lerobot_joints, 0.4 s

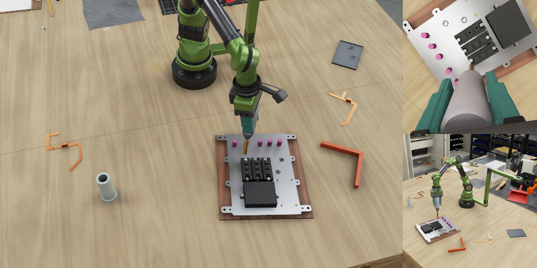R joints 33 21 46 93 -30 76 116, 437 54 215, 10 14 -98, 83 -56 0, 40. Camera 1047 -240 1033, -59 15 -79, 24 97 0
{"j1.pos": 32.6, "j2.pos": 21.3, "j3.pos": 45.7, "j4.pos": 92.9, "j5.pos": -30.0, "j6.pos": 76.2, "j7.pos": 115.5, "grip.pos": 43}

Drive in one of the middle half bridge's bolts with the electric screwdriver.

{"j1.pos": 31.1, "j2.pos": 23.1, "j3.pos": 44.7, "j4.pos": 94.8, "j5.pos": -29.9, "j6.pos": 72.0, "j7.pos": 118.1, "grip.pos": 32}
